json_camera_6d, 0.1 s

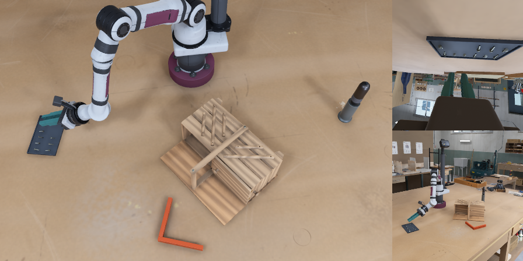R -497 -34 1206, -87 12 49, -16 85 -50, 12. Camera 1090, -1 -49 -87
{"arm": {"position": [-0.497, -0.034, 1.206], "rotation": [0.472, 0.511, 0.719, -0.164, 0.852, -0.498], "gripper": 0.012}}

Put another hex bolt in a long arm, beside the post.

{"arm": {"position": [-0.511, -0.030, 1.236], "rotation": [0.431, 0.497, 0.753, -0.143, 0.862, -0.487], "gripper": 0.012}}
